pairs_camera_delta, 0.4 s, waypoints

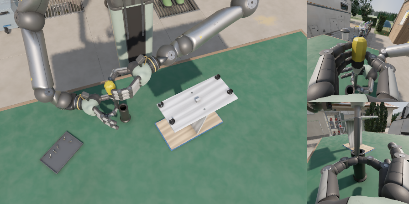R -142 23 881, 99 12 -7, -14 86 -48, 0, tips 0 -8 128, 23 78 145, 0 5 130, -23 78 145. L -138 -46 738, -80 55 -24, -60 -74 31, 27, tips 0 24 144, 23 -20 146, 0 -20 146, -23 -20 147. Base. Camera 1634, 2 -49 -87

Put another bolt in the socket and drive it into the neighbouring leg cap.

R: position x=+1 y=+0 z=+0 thumb thumb_x=+0 thumb_y=+3 thumb_z=-2 index index_x=+0 index_y=+0 index_z=+0 middle middle_x=+0 middle_y=-8 middle_z=-5 ring ring_x=+0 ring_y=+0 ring_z=+0 | L: position x=+5 y=-9 z=+12 rotation rx=-6.1 ry=-0.8 rz=+0.3 grip=-15 thumb thumb_x=+0 thumb_y=-25 thumb_z=-10 index index_x=+0 index_y=+14 index_z=-5 middle middle_x=+0 middle_y=+13 middle_z=-4 ring ring_x=+0 ring_y=+14 ring_z=-4
